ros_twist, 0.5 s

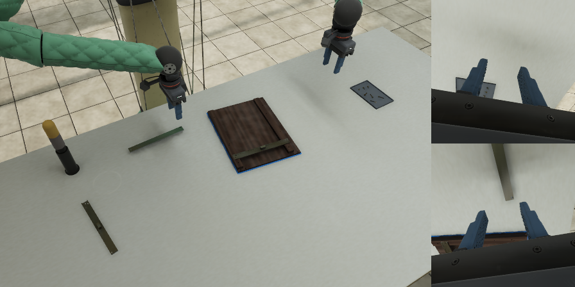R 592 -179 123, 0 0 -100, -100 -3 0, 51. L 711 395 183, 0 0 -100, -100 0 0, 48. Base. Camera 1433 -461 966, -58 30 -76, 47 88 -1

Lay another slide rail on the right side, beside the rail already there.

right_twist: {linear: {x: -0.018, y: -0.018, z: -0.022}, angular: {x: 0.00, y: 0.00, z: 0.02}}
right_gripper: {position: 0.052}
left_twist: {linear: {x: 0.000, y: 0.000, z: 0.000}, angular: {x: 0.00, y: 0.00, z: 0.00}}
left_gripper: {position: 0.048}
cmd_vel: {linear: {x: 0.000, y: 0.000}, angular: {z: 0.000}}
